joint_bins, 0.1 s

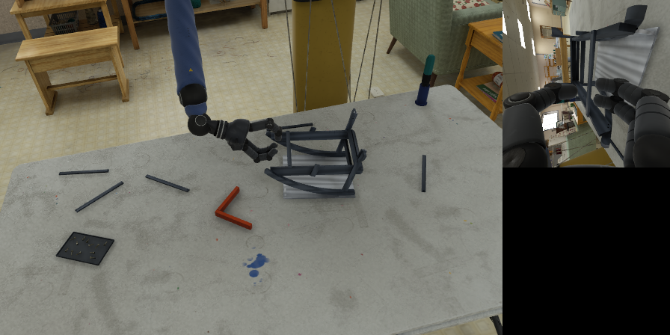R joints 70 63 -108 66 -2 65 -123, 821 -510 148, 24 91 -34, -10 -33 -94, 26, tips 0 -25 159, 15 23 160, -15 23 160. Torso joints 815. Base. Camera 1898 -789 1038, -74 12 -66, 23 97 -7

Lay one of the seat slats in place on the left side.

141 129 118 135 115 116 121 44 128 128 128 128 128 128 128 128 128 127 128 128 128
